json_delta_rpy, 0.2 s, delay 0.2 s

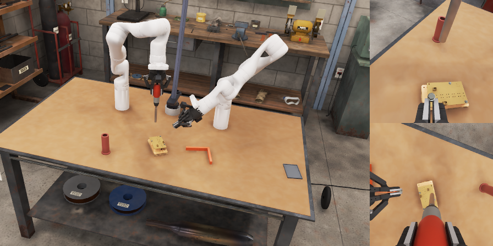R 483 31 386, 0 0 -100, 35 -94 -1, 34. L 449 139 198, 21 -71 -67, -89 -43 18, 2. Camera 1915 461 1125, -84 -16 -52, -23 97 8

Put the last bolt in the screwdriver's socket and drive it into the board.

{"right": {"grip": 0.00}, "left": {"position": {"x": 6.2, "y": -25.5, "z": -4.2}, "rotation": {"roll": 0.1, "pitch": -3.0, "yaw": -1.6}, "grip": 0.00}}
